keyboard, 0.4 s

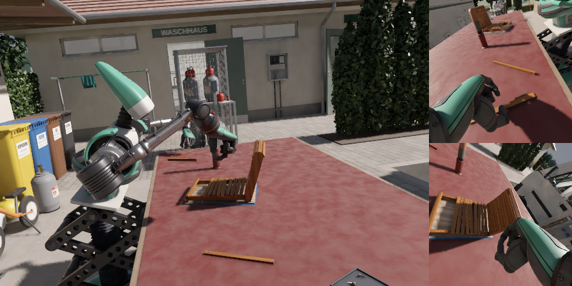R 0 287 960, 0 100 0, 67 0 74, 0, tips 17 40 106, 19 49 107, 7 44 66, -10 41 59, -21 40 53. L -243 446 1848, -34 92 -21, -53 -1 85, 12, tips 18 -28 106, 17 -67 108, 7 -44 74, -10 -41 66, -21 -39 60. Base. Camera 481, -2 22 97, 100 9 0

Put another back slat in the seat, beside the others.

L> d1 f15 w2 x1
